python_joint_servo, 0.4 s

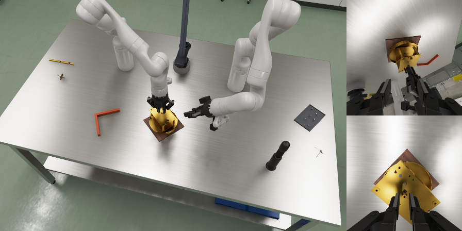R joints 14 43 -48 97 37 57 109, 398 -7 119, -1 0 -100, -7 100 0, 18. L joints -16 32 -16 108 -42 62 -20, 429 149 193, -16 -70 -69, 79 -51 34, 50. Camera 1139 258 1235, -54 -15 -83, -25 97 -1
right.servo_j([0.247, 0.759, -0.840, 1.686, 0.646, 0.999, 1.900])
right.gripper.move(0.018)
left.servo_j([-0.287, 0.565, -0.282, 1.889, -0.727, 1.077, -0.348])
left.gripper.move(0.050)

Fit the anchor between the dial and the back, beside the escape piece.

right.servo_j([0.221, 0.700, -0.888, 1.628, 0.585, 1.104, 1.949])
left.servo_j([-0.333, 0.448, -0.154, 1.820, -0.599, 1.262, -0.605])
